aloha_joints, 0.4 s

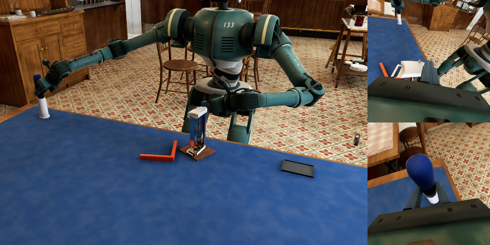R joints 41 61 -37 54 18 -73 84, 446 -759 135, 0 -78 -63, -100 0 0, 34. L joints 46 43 -52 95 -53 77 -79, 394 72 210, -38 -86 -35, -92 40 0, 0. Torso joints 403. Base. Camera 1423 456 670, -81 -37 -44, -42 91 1
[0.803, 0.749, -0.916, 1.650, -0.921, 1.350, -1.372, 0.00, 0.717, 1.071, -0.648, 0.942, 0.313, -1.277, 1.472, 0.31, 0.403, 0.000, 0.000, 0.000]

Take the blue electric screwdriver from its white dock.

[0.802, 0.750, -0.915, 1.651, -0.920, 1.350, -1.374, 0.00, 0.771, 1.126, -0.615, 1.034, 0.334, -1.385, 1.400, 0.00, 0.403, 0.000, 0.000, 0.000]
